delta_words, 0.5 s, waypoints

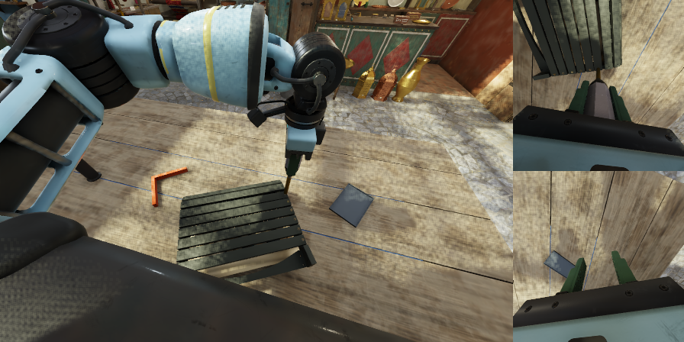R 507 280 113, 0 100 -1, 22 -1 -98, 46. L 83 300 273, 0 100 1, 14 -1 99, 34. Base. Head 15 50. Camera 537, 0 77 64, 100 0 0

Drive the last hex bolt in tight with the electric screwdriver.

R right 0 L right 4 up 1 away 2 cw 1 close 33 B500500500 E500500
